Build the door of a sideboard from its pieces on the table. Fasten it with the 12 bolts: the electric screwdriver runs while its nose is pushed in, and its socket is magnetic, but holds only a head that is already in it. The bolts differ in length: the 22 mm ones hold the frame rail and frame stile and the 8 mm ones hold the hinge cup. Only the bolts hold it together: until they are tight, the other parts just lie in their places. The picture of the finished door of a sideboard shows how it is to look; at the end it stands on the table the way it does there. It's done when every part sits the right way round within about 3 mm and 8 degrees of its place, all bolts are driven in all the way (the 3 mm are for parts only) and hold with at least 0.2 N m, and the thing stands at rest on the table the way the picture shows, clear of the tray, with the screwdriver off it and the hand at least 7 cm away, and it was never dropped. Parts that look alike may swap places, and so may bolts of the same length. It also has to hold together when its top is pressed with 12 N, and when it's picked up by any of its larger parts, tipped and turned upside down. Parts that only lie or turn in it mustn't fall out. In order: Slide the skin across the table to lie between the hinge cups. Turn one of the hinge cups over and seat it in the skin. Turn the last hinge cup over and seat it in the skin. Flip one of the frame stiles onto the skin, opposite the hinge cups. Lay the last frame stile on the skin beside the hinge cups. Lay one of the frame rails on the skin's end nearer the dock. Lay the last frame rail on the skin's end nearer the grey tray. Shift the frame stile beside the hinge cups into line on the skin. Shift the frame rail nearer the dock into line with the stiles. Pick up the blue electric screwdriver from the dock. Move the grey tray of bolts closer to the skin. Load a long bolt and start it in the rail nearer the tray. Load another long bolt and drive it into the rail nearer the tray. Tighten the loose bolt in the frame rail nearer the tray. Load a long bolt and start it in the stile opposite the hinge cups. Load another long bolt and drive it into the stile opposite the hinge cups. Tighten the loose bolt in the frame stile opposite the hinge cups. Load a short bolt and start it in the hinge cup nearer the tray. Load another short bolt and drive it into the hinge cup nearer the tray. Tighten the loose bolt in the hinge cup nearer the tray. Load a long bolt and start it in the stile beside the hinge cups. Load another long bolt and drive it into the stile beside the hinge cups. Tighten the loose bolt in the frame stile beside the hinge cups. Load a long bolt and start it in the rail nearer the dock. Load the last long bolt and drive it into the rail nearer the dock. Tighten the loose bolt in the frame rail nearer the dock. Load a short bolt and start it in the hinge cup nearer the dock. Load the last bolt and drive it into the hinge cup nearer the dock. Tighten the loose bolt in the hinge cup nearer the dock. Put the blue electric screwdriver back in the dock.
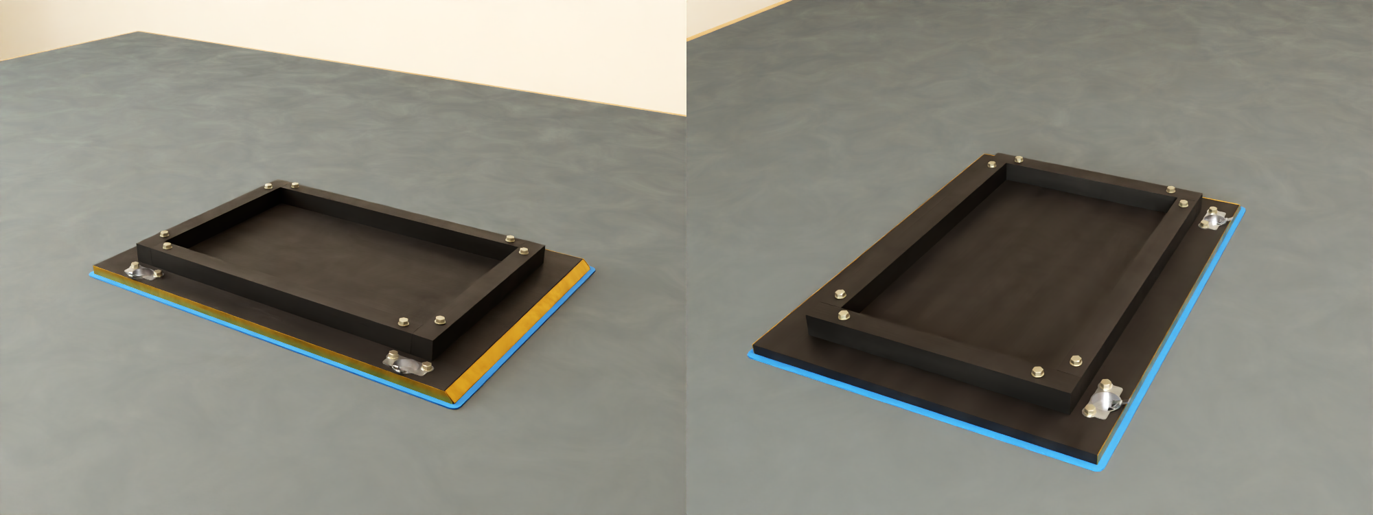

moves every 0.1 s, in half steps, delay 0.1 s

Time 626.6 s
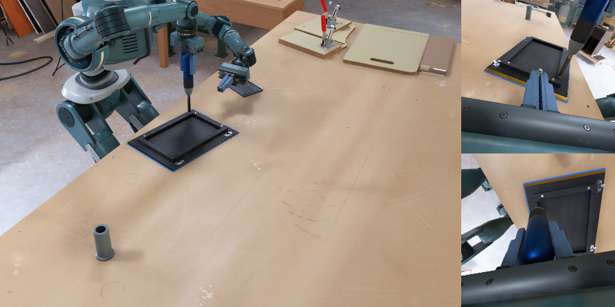C535 R467702655500600500579500438035e421637597 L494725668454520413412500547002e491712785

hold
R498502500
R500498502
hold
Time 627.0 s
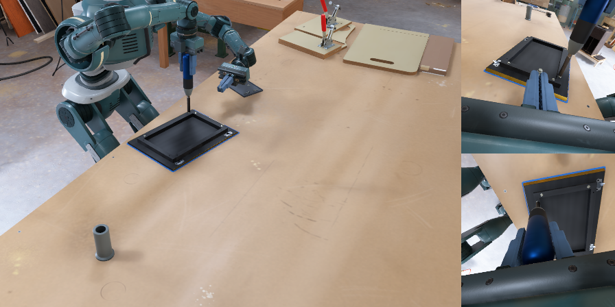C535 R466701655499600499579500438035e421637597 L494725668454520413412500547002e491712785

R502502500
hold
hold
hold
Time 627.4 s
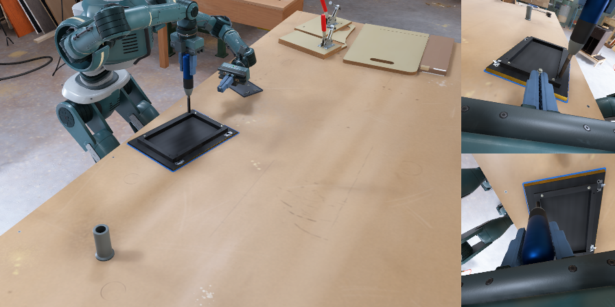C535 R467701655499600499579500438035e421637597 L494725668454520413412500547002e491712785

hold
R500502500
R500504500
R500508500
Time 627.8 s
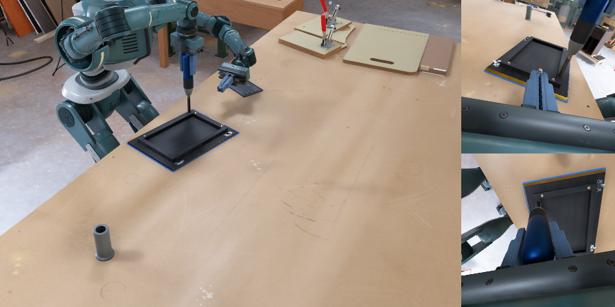C535 R467702655499600499579500438035e421637597 L494725668454520413412500547002e491712785

R500512500
R500512500
hold
R500508500
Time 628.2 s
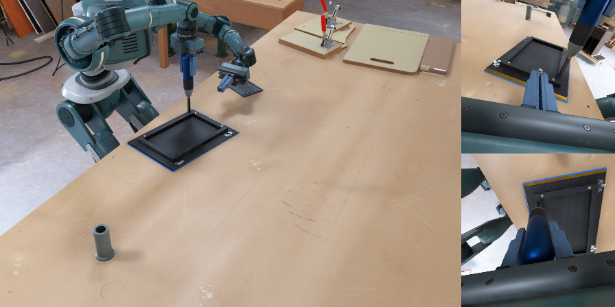C535 R467702655499600499579500438035e421637597 L494725668454520413412500547002e491712785

R500508500
hold
hold
hold
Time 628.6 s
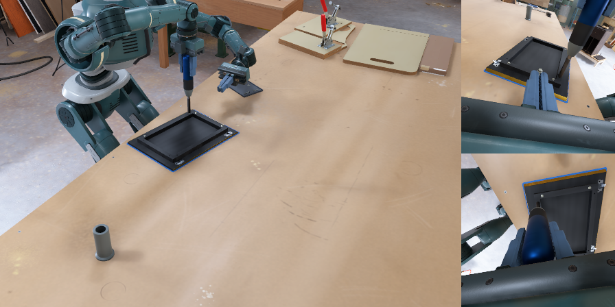C535 R467703655499600499579500438035e421637597 L494725668454520413412500547002e491712785

R500508500
hold
R500508500
hold
